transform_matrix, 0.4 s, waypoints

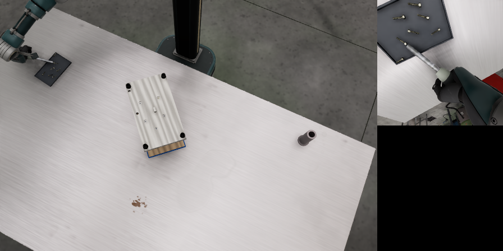R 500 -532 39, -79 -43 -44, 51 -8 -85, 0, tips 35 64 102, 20 38 68, 5 37 68, -9 33 63, -22 31 61. Base. Camera 885 477 1310, -28 -13 -95, -44 90 1
matrix: -0.331 0.513 -0.792 0.500 0.901 -0.079 -0.427 -0.532 -0.281 -0.855 -0.436 0.039; gripper: 0.000; thumb: 0.035 0.064 0.102; index: 0.020 0.038 0.068; middle: 0.005 0.037 0.068; ring: -0.009 0.033 0.063; little: -0.022 0.031 0.061
base: 0.000 0.000 0.000

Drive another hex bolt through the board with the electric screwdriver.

matrix: -0.316 0.516 -0.796 0.497 0.905 -0.087 -0.416 -0.528 -0.283 -0.852 -0.440 0.037; thumb: 0.035 0.065 0.101; index: 0.020 0.045 0.059; middle: 0.006 0.043 0.057; ring: -0.010 0.041 0.055; little: -0.023 0.041 0.048
